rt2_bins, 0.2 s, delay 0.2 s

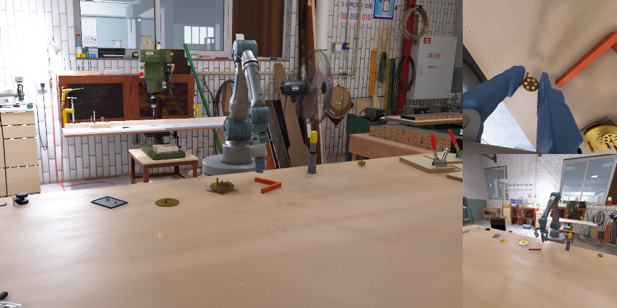R 385 -52 44, -7 7 -99, 78 -62 -10, 28. Base. Camera 2068 -943 534, -89 40 -22, 41 91 1

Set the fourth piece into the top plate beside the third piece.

0 134 132 131 141 123 173 189 128 128 128
